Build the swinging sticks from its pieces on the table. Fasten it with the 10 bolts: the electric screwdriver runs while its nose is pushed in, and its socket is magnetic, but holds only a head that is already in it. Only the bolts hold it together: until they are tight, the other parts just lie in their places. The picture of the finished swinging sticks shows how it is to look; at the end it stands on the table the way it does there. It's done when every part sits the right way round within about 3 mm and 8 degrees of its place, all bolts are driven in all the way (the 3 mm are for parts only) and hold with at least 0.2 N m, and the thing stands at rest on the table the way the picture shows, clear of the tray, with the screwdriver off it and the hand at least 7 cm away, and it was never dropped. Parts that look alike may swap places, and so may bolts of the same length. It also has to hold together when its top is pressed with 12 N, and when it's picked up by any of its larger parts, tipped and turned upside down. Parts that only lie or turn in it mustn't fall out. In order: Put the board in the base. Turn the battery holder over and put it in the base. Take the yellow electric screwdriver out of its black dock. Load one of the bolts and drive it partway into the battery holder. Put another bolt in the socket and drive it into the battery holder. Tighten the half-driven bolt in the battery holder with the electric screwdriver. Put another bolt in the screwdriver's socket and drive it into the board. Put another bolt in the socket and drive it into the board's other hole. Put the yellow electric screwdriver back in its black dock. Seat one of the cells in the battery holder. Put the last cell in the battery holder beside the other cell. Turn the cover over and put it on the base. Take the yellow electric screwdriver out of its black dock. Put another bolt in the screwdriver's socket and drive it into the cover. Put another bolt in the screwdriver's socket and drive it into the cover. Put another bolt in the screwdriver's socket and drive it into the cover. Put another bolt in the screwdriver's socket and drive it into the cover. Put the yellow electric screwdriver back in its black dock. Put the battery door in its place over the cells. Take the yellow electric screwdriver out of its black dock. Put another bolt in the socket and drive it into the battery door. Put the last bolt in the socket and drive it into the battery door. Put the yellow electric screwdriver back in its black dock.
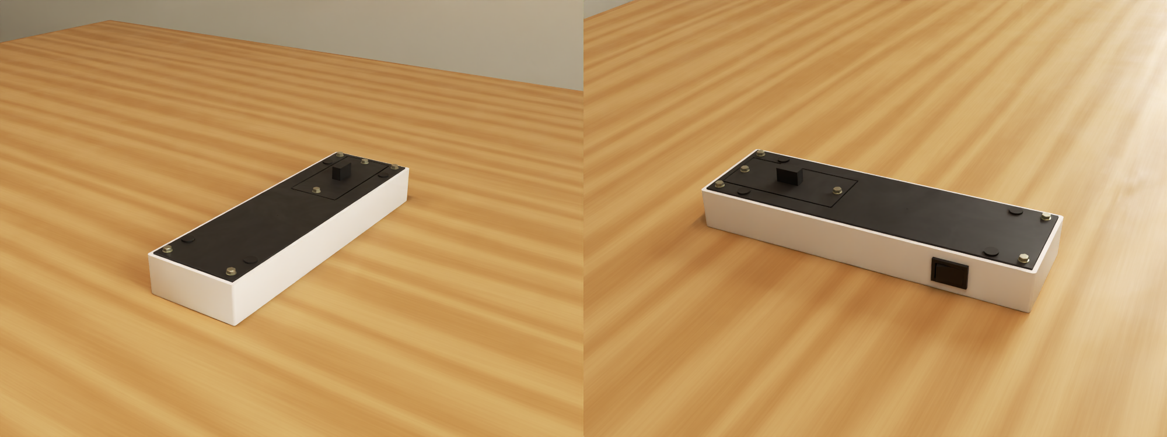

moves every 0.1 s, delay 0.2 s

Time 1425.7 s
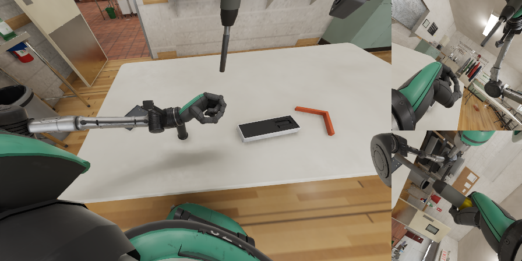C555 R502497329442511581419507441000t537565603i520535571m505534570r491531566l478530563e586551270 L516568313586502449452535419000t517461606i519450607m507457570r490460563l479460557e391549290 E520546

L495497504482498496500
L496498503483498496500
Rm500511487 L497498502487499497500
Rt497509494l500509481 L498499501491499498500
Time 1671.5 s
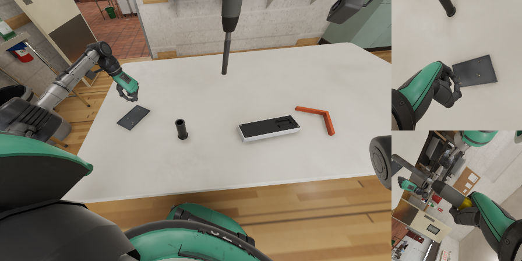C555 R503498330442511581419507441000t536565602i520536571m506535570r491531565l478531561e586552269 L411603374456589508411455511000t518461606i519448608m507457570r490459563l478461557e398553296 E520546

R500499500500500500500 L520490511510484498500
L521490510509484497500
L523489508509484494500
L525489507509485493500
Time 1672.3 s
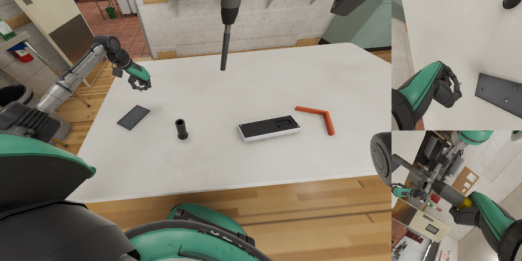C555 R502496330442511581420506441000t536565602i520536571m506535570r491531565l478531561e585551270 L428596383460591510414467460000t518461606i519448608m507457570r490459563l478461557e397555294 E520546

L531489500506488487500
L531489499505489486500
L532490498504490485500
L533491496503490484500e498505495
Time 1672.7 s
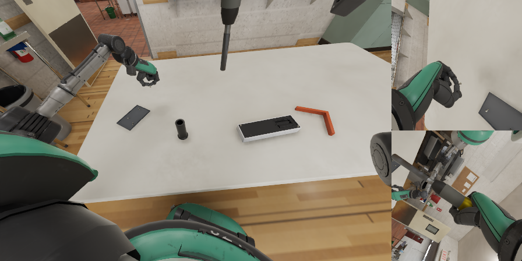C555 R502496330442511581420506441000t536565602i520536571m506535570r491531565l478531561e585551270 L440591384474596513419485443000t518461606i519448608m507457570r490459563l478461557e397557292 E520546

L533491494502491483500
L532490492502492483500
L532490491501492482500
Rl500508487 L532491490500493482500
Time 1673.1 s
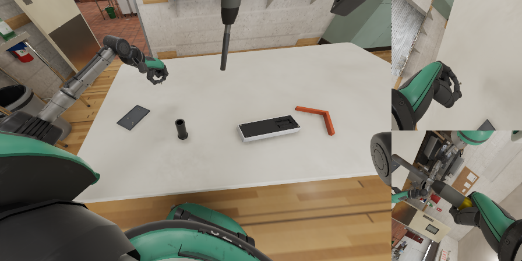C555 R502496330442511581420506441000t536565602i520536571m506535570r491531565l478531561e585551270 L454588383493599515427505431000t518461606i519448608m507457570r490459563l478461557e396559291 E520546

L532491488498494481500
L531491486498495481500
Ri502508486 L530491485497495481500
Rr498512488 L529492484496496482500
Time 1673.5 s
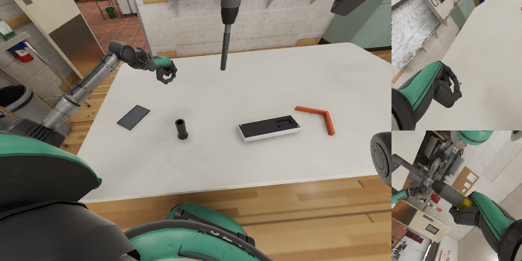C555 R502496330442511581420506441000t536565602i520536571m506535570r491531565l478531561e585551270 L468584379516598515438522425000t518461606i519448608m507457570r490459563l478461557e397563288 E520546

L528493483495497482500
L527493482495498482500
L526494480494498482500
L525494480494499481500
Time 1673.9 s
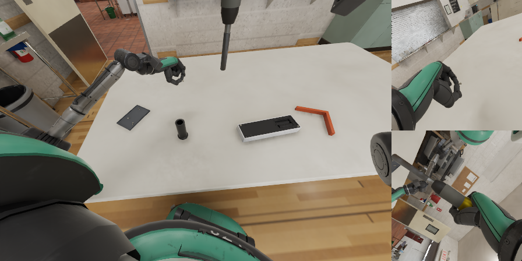C555 R502496330442511581420506441000t536565602i520536571m506535570r491532565l478531561e585551270 L481580373540591512450532420000t518461606i519448608m507457570r490459563l478461557e398568285 E520546

L524494479493499481500
L522494478492500482500
Rm500510487r499511487 L520494477491501483500
L519494476491501483500
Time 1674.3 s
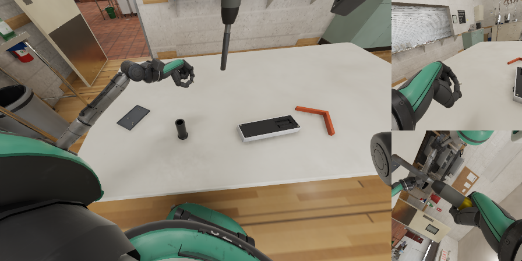C555 R502496330442511581420506441000t536565602i520536571m506535570r491532565l478531561e585551270 L491578366559580507459537416000t518461606i519448608m507457570r490459563l478461557e400575281 E520546

L519495475490501483500
L518494475490502483500
L516495475490503483500
L514496476490503483500
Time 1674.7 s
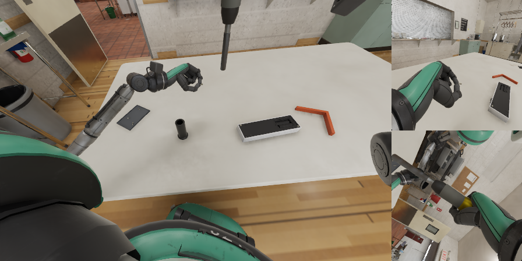C555 R502496330442511581420506441000t536565602i520536571m506535570r491532565l478531561e585551270 L500575356577564498468535412000t518461606i519448608m507457570r490459563l478461557e402581275 E520546

L512496476489503484500
L511496475489504485500
L510495475489505485500
L509496475489505485500
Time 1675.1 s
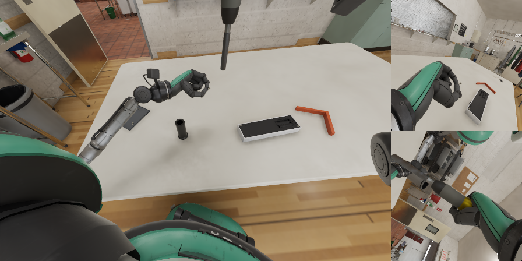C555 R502496330442511581420506441000t536565602i520536571m506535570r491532565l478531561e585551270 L507572345590540486473528408000t518461606i519448608m507457570r490459563l478461557e405586268 E520546

Rl500508486 L508496476488505485500
L506496476488505486500
L505495476487506486500
L503496476487507486500
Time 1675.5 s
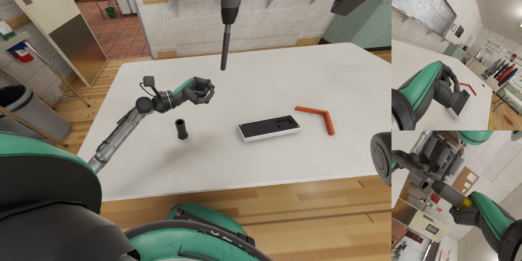C555 R502496330442511581420506441000t536565602i520536571m506535570r491532565l478531561e585551270 L511570335595518475472519406000t518461606i519448608m507457570r490459563l478461557e408591260 E520546

Rr499511487 L502497476487507486500
L502497476488507487500
L502496479489507488500
L502496482491506490500
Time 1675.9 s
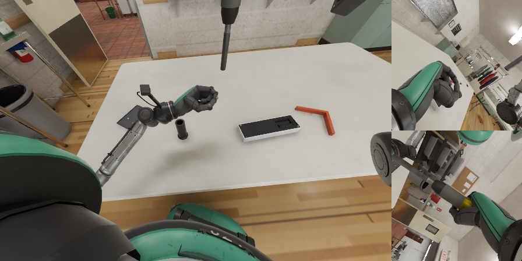C555 R502496330442511581420506441000t536565602i520536571m506535570r491532565l478531561e585551270 L512567325594494466466508406000t518461606i519448608m507457570r490459563l478461557e412595251 E520546

L501497487493504493500
L501498492496503496500
L500499497498501498500
hold
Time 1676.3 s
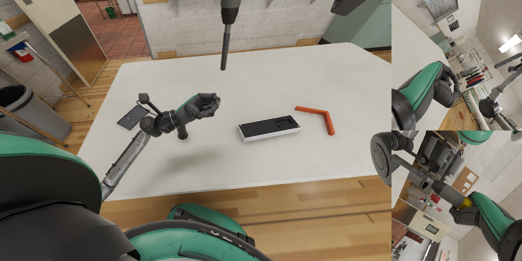C555 R502496330442511581420506441000t536565602i520536571m506535570r491532565l478531561e585551270 L513565317589476461460501408000t518461606i519448608m507457570r490459563l478461557e416597245 E520546

hold
Rm499511488
hold
L500500499
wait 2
Rm500510488
hold
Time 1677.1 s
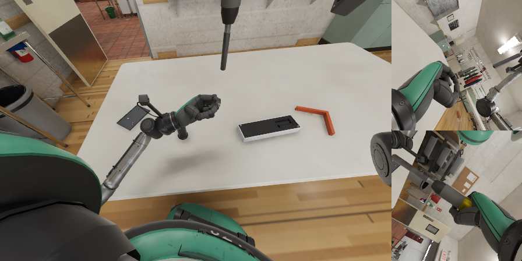C555 R502496329442511581420506441000t536565602i520536571m505535570r491532565l478531561e585551270 L513565316588474461459500409000t518461606i519448608m507457570r490459563l478461557e416597244 E520546

Ri501508485
hold
hold
hold
hold
hold
hold
hold
hold
Rm500510488
hold
Ri502508486
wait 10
Rm501510488
R499501499
R499506499 L500499500500500498500
R499514498500498500500 L500499500500500497500
R499524498500497500500m500510488 L501500500499500497500
R499532498499496500500 L501500500499500497500
R498538498499496499500 L501500500499500496500
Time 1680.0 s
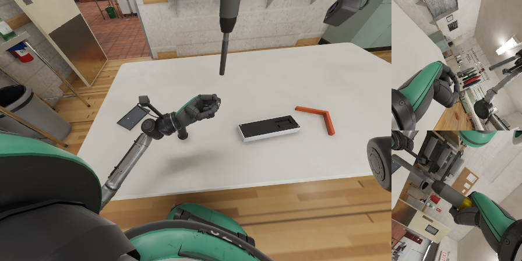C555 R502500329441510580420507440000t536565602i520536571m506535570r491532565l478531561e586553269 L513565316587472461459501409000t518461606i519448608m507457570r490459563l478461557e417598243 E520546

R497537498499496499500t498504497l500508486
R498530498
R498521498499498499500m499510488
R499512499
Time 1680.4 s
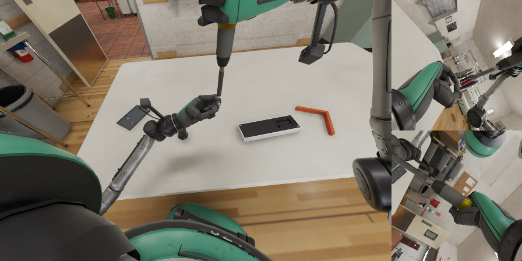C555 R501515328437511577424506436000t536565601i520536571m506535570r491532565l478531561e585564264 L513565317586468461459502409000t518461606i519448608m507457570r490459563l478461557e420599242 E520546

R500506499 L500499499
hold
hold
hold
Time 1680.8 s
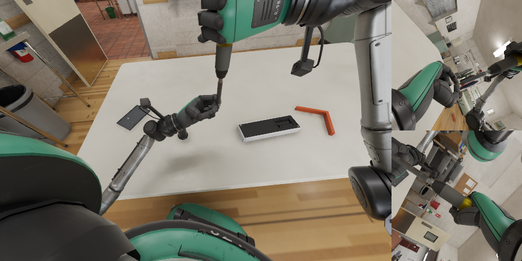C555 R501520328436511576424507435000t536566601i520536571m505535570r491532565l478531561e585567262 L513565317586468461459502409000t518461606i519448608m507457570r490459563l478461557e420599242 E520546

Rr499511486
hold
Rt498504498
hold
Rr499511487
Rm500510488
R500499500500500500500t498504498
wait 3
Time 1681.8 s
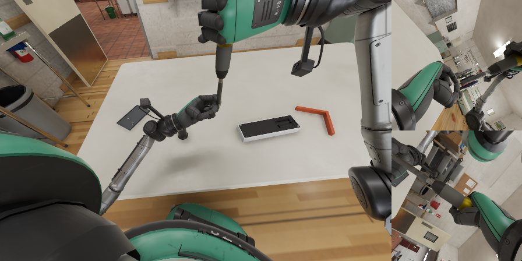C555 R501519328436511576424507435000t536565601i520536571m505535570r491531564l478531561e585568262 L513565316586468461459502409000t518461606i519448608m507457570r490459563l478461557e420599242 E520546

hold
Rt498504498
hold
hold
Rl500508485
hold
hold
L500500500
Rl500508486
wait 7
Rr499511488
Rt497504498
R502499499
R503499499
hold
R501500499
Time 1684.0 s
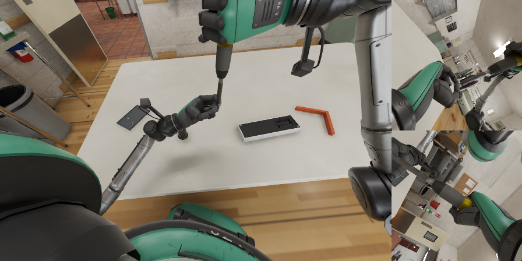C555 R501519328436511576424507435000t536565602i520536571m505535570r491532565l478531561e585568262 L513565317586468461459502409000t518461606i519448608m507457570r490459563l478461557e420599242 E520546

R500501499
hold
R500500500
R500500500
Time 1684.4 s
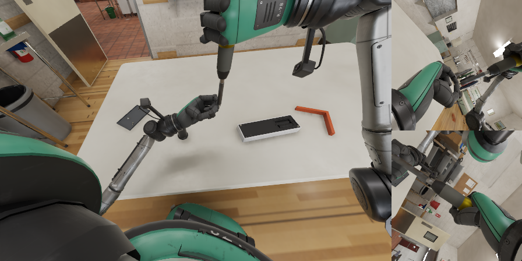C555 R502520328436511576424507435000t536565602i520536571m505535570r491532565l478531561e585568261 L513565317586468461459502409000t518461606i519448608m507457570r490459563l478461557e420599242 E520546

R500501500
Rl501508486
R500500499 Lt501499500
R500500499
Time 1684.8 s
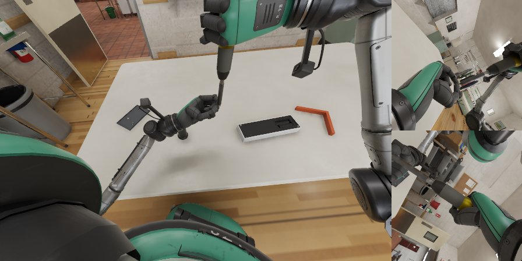C555 R502520328436511576424507435000t536565602i520536571m505535570r491532565l478531561e585568261 L513565317586468461459501409000t517461606i519448608m507457570r490459563l478461557e420599242 E520546

Rt498505498
R500500499
hold
Ri502508485
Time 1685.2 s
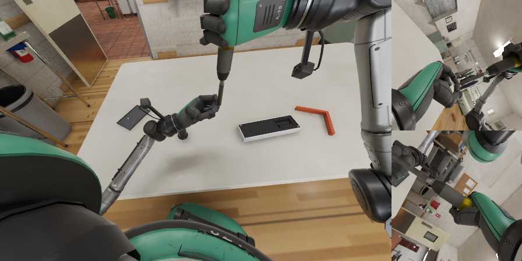C555 R502521328436511576424507435000t536565602i520536571m505535570r491532565l478531561e585568261 L513565317586468461459502409000t518461607i519448608m507457570r490459563l478461557e420599242 E520546

hold
Rl500508487
hold
Rt498505496
hold
Lt500499499i500501499
Lm500500501
Rr498511488 Ll501500501
Lr500500501
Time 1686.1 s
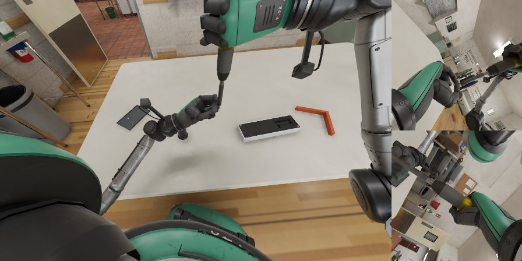C555 R502521328436511576424507435000t536566601i520536571m505535570r491532565l478531561e586568261 L513565317586468461459502409000t518461607i519448608m507457570r490459563l478461557e420599242 E520546

hold
Lm499500501
Rt498504498
Rl500508487
R500498500
R500495500e503495502
R500491499r499511487
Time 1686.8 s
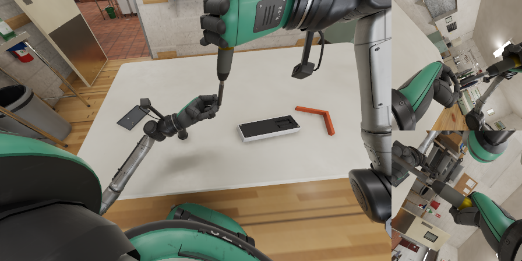C555 R502521328436511576424507435000t536565601i520536571m505535570r490532565l478531561e586569261 L513565317586468461459502409000t518461606i519448608m506457571r490459564l479461557e420599242 E520546

R500488499
R500488499m501510488
R500491500
R500495500
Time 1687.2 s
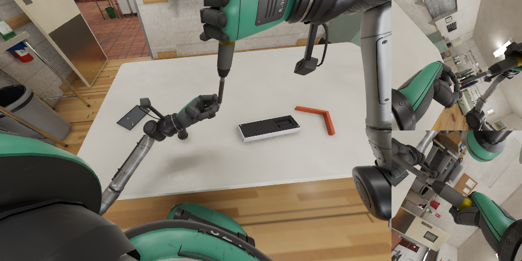C555 R502518328436511576424507435000t536565601i520536571m505535570r491532565l478531561e586566262 L513565317586468461459502409000t518461606i519448608m506457571r490459564l479461557e420599242 E520546

hold
hold
Rm500510488
hold
Ri501508486
Rm499510487
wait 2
Rr499511487
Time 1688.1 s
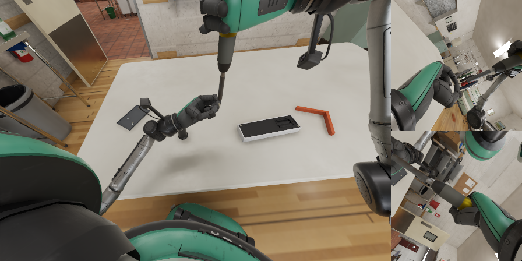C555 R502516328436511576424507435000t536565601i519536571m505535569r491532565l478531561e586565263 L513565317586468461459502409000t518461606i519448608m506457571r490459564l479461557e420599242 E520546

hold
Rt497504498
Lt500498499
Lm500499499r500500499
Rm500510488 Ll500500499
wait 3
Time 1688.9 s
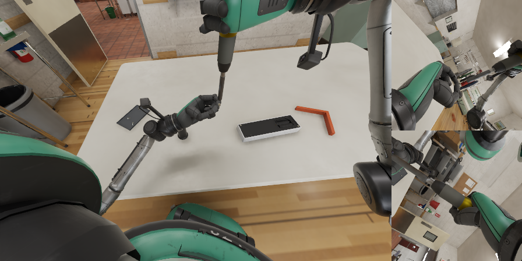C555 R502516328436511576424507435000t536565602i519536571m505535569r491532565l478531561e586565263 L513565317586468461459502409000t518461606i519448608m506456570r490459563l479461557e420599242 E520546

hold
Ri502508486
hold
hold
hold
Rl499508487
Rt498504498
hold
Rl500508487
hold
Rm500511488
hold
hold
hold
hold
hold
hold
Rl501508487
hold
hold
hold
hold
hold
hold
hold
Rl500508487
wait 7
Ri502508485
hold
hold
hold
Rt499504498
hold
hold
hold
hold
hold
Rt498505497
hold
hold
hold
Rl499508487
hold
hold
Rt497505497l500508487
hold
hold
hold
R500498500 L499500500
R500493500499501499500 L495501501502501501500
R501486500499502500500 L490503504503501504500
R501476501499503500500 L483506507505501508500
R501468502499503500500 L477509510507500511500
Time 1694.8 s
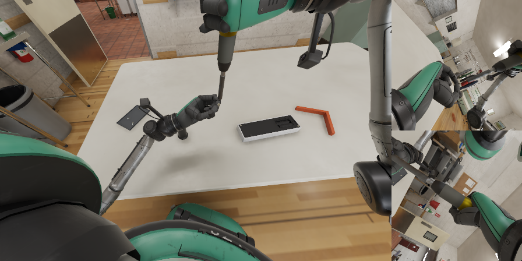C555 R502515328436511576424507435000t536565602i520536571m506535569r491532564l478531561e586564263 L513565317586468461459502409000t518461606i519448608m506456570r490459563l479461557e420598242 E520546

R501464502498504500500i502508486m499510488 L471512513509501513500
R501466502498504500500l501508487 L468512514509501515500
R501473501499503500500 L467512515510501516500
R500482500500502500500 L467512515510501516500
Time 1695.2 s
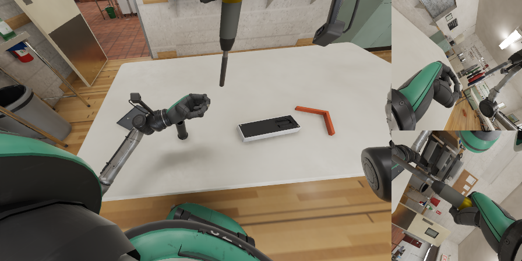C555 R502504329439512579421505438000t536565602i520536571m505535569r491532564l478531561e586557267 L504569320589484458458504409000t518461606i519448608m506456570r490459563l479461557e413595245 E520546

R500492500 L467512515510502515500e478484513
L467512515510502515500
R500499500 L467511515511501516500
R500499499 L467511515511501516500
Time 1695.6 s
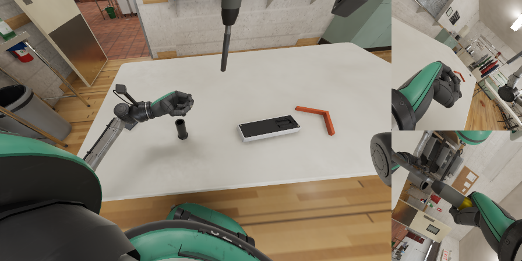C555 R503496329442512580419505441000t536565602i520536571m505535569r491532564l478531561e585551270 L491575326589510456455507411000t518461606i519448608m506456570r490459563l479461557e403589250 E520546

Rm500510488 L467511514510501516500
L467511513510502516500
R500499499499500500500 L467512513510502516500
Ri501508486l500508487 L468513514510501516500
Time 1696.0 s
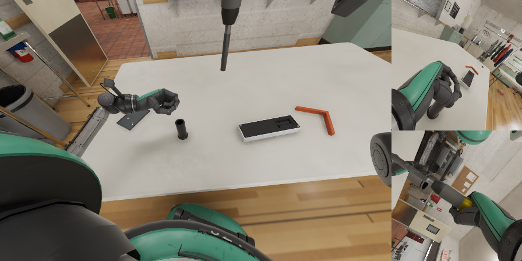C555 R503496330442512580419505441000t536565602i520536571m505535569r491532564l478531561e585551270 L479581332585532457452509413000t518461606i519448608m506456570r490459563l479461557e396583254 E520546

L468515513510501516500
L468516513510501516500t501498499
L467517513510501516500
L468519513510502516500
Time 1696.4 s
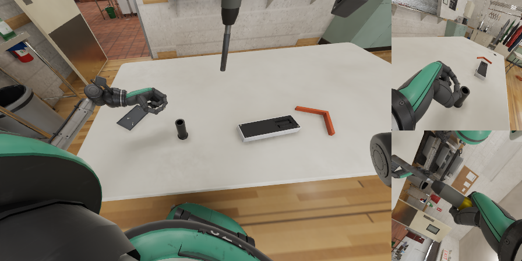C555 R503496329442512580419504441000t536565602i520536571m505535569r491532564l478531561e585551270 L463588338572558463448510415000t518461606i519448608m506456570r490459563l479461557e392578257 E520546

L468520513510502516500e491488503
L469520514511501516500
L469521514511501516500
L469521513510501516500
